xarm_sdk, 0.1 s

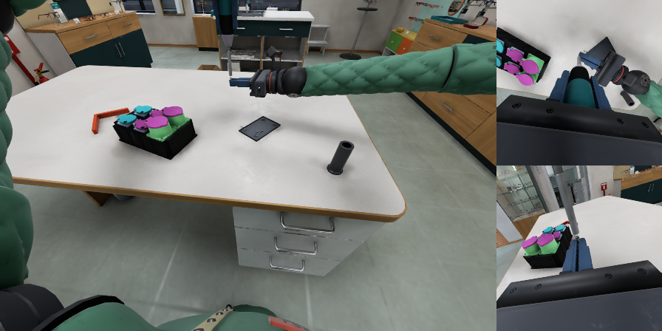R 779 135 174, 18 98 -11, 98 -18 0, 2. L 781 146 337, 1 -1 -100, 1 -100 1, 36. Base. Camera 143 10 427, 69 8 -72, 12 -99 0
right.set_servo_cartesian([779.1, 135.5, 174.3, 179.8, -83.8, 79.9])
right.set_gripper_position(14)
left.set_servo_cartesian([781.0, 145.7, 336.5, 179.6, -0.4, 0.8])
left.set_gripper_position(276)
base.move(0.0, 0.0, 0.0)

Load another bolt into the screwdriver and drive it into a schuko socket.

right.set_servo_cartesian([779.5, 134.7, 174.9, 179.6, -83.8, 80.1])
right.set_gripper_position(21)
left.set_servo_cartesian([781.3, 146.2, 332.9, 179.6, -0.3, 0.8])
left.set_gripper_position(232)
